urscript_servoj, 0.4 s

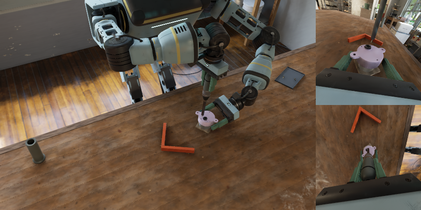R joints 132 13 -86 87 101 -97 -25, 500 -10 1006, 0 0 -100, -98 -17 0, 30. L joints 91 39 -92 90 -21 34 -103, 499 22 797, 0 -97 -26, -100 0 0, 85. Torso joints 369. Base. Camera 1139 -537 1727, -62 31 -72, 44 90 1
servoj([2.3003, 0.2250, -1.5042, 1.5234, 1.7690, -1.6883, -0.4278]) # right
rq_move(184) # right
servoj([1.5880, 0.6894, -1.6042, 1.5687, -0.3650, 0.5902, -1.7996]) # left
rq_move(59) # left
set_torso([0.369])
set_base([0.000, 0.000, 0.0000])

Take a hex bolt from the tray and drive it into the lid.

servoj([2.3236, 0.2327, -1.5168, 1.5244, 1.7912, -1.6852, -0.4355]) # right
rq_move(254) # right
servoj([1.6039, 0.6955, -1.6131, 1.5810, -0.3583, 0.5838, -1.7972]) # left
rq_move(112) # left
set_torso([0.365])
